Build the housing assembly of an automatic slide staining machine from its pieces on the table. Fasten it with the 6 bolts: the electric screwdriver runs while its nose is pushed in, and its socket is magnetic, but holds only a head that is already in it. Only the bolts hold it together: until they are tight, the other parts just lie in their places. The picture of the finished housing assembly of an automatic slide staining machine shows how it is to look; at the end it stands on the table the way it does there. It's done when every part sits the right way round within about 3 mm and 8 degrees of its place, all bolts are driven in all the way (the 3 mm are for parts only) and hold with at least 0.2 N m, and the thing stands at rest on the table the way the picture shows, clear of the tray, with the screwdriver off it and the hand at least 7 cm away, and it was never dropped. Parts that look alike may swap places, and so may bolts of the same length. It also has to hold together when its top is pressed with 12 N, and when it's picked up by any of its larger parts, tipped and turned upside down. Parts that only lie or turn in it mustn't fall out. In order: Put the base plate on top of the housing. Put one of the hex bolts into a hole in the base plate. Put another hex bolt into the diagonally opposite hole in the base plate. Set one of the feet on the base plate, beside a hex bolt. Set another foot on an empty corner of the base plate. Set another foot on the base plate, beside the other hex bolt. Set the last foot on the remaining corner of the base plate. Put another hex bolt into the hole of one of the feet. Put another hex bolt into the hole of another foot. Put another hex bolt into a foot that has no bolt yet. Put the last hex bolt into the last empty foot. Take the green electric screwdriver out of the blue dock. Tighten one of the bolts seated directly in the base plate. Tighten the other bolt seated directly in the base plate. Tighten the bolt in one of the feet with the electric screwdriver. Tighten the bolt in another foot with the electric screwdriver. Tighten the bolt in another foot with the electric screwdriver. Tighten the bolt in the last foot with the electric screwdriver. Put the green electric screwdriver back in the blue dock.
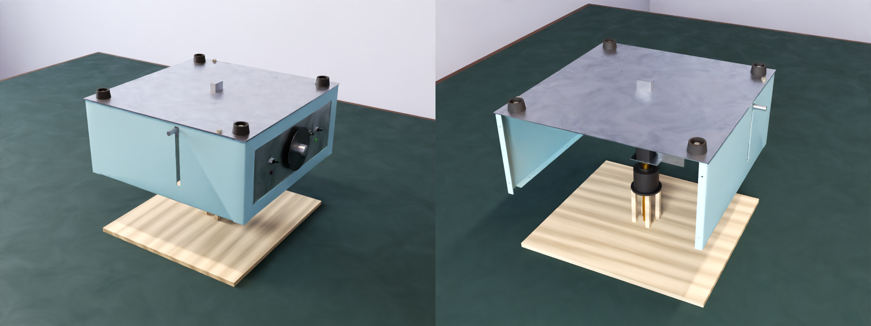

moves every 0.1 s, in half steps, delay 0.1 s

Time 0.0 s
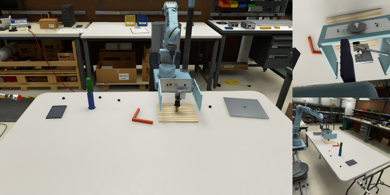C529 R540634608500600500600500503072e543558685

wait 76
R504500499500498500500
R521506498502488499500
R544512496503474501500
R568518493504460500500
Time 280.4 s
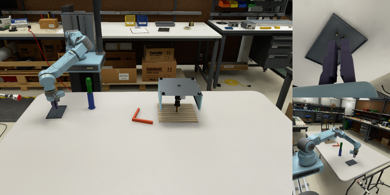C529 R361684547512599491442500418006e399599614

R581440495487486477500
R584438496487486477500
R584436496488486479500e516450526
R584434496490486478500
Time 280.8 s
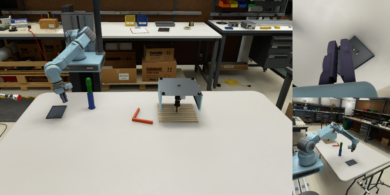C529 R379670546529594483451500413006e402587619

R582436497489486476500
R578438496489486476500
R580440495491486478500e505466518
R583442494491484476500
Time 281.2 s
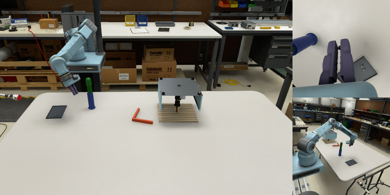C529 R397656545547586480461500408006e403577623

R583448494491484476500
R585456493491486476500
R591462493492486473500e505500502
R595468492493484475500
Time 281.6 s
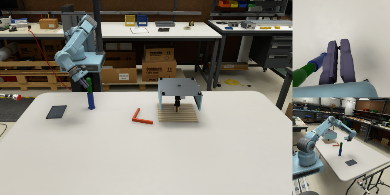C529 R416645544564575481471500404006e404574625

R597476491494484474500
R598482493494486474500
R597492491494486474500
R595498492494486474500e507546485
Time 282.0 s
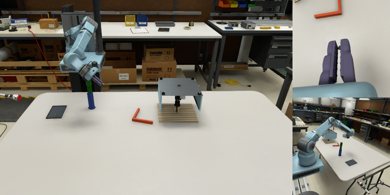C529 R438640542579560486483500402006e405579623

R590500494497486475500
R580500495498488479500
R561498496498492484500
R542500497499494487500
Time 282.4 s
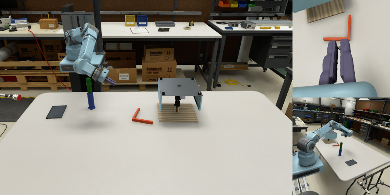C529 R457640540589546493492500400006e405589620

R519500499
R504502499
hold
hold
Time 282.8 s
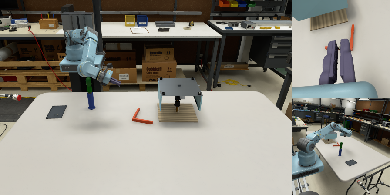C529 R461640540590542495494500400006e405591619

hold
B500503500
B500511500
B500523501
B499535502
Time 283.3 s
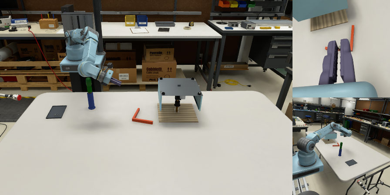C529 R463640540591542495494500400006e410591619

B499546502
B500554502
B500559502
R500500500 B500560502
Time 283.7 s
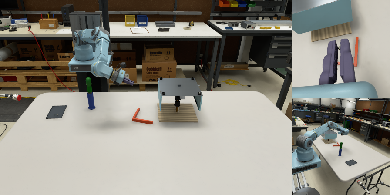C529 R486640541590542495495500400006e433591620

B500559502
B500557502
B500552502
B500546502
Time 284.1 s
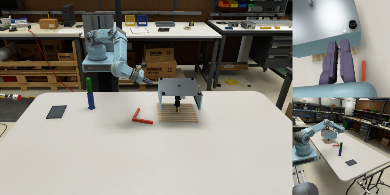C529 R513640543590542496495500400006e459591621

B500536501
B500524501
B500512500
hold
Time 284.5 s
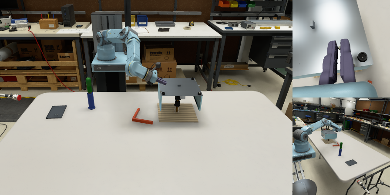C529 R528640544590542496496500400006e471591622

hold
hold
hold
hold
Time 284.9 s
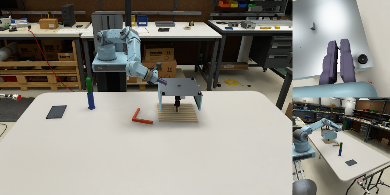C529 R528640543591542496496500400006e471591621

hold
hold
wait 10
R498500494500500496500
R492504486499500487500
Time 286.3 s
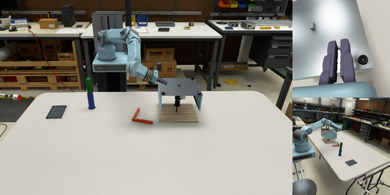C529 R528640543591541496496500400006e470592621

R489510476498502479500
R484516470499502475500
R485518472499502475500
R486520475498502479500
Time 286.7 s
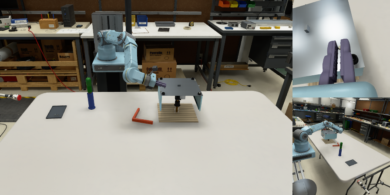C529 R525643537597525495495500400006e464601615

R492518484499500485500
R497518493
R499516498
hold
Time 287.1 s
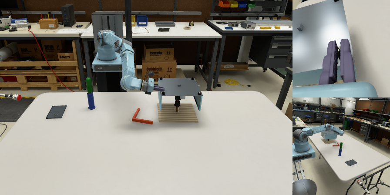C529 R524647535598519495495500400006e460608613

hold
hold
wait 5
R498504501
hold
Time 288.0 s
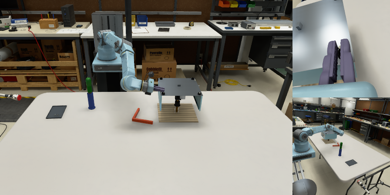C529 R524647535598519495495500400006e460608613

R499504498
R499504498
R500504500
R500502500
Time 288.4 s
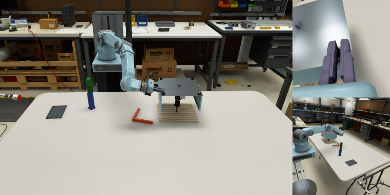C529 R523648535598519495495500400006e460609613

R500504500
hold
R500504500
R500502500
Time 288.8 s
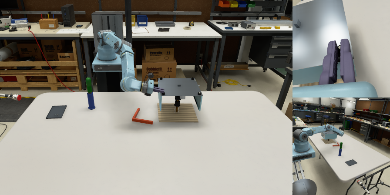C529 R523649535598519495495500400006e460609612

R500504500
hold
hold
hold
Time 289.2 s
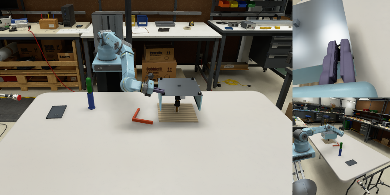C529 R523649535598519495495500400006e460610612

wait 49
R503500501
hold
R500500500500500500514
R500500500500500500506
hold
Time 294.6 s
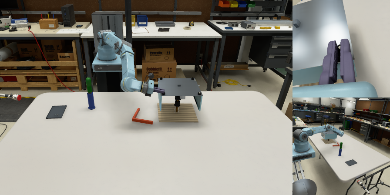C529 R524649535598519495495500400013e460610612

hold
R499498498
R495488498
R489476498
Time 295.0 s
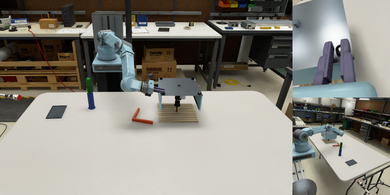C529 R524649535598519495495500400012e460609612

R474460499499498503500
R456454504500492506504
R432468513501484513500
R414490522500478517500e474474493
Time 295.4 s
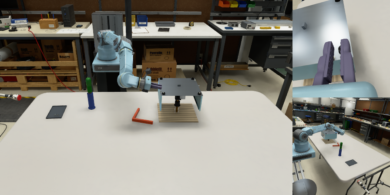C529 R516640536597522499499500400017e457600612

R403498526499474520500
R403500531497472520500
R404500530497472520500
R406502529497474520500
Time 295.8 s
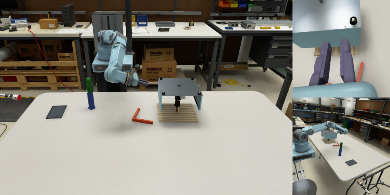C529 R495640542592536516517499402016e449595610

R404502528494474519500
R403502531494472519500
R402502529494472519500
R403500526493472520504e462482495
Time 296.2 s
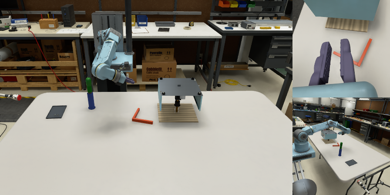C529 R474640548581550531536500407016e440589609

R400500530492472518500
R401500533490472519500
R399502532490472519500
R400502530489472517500
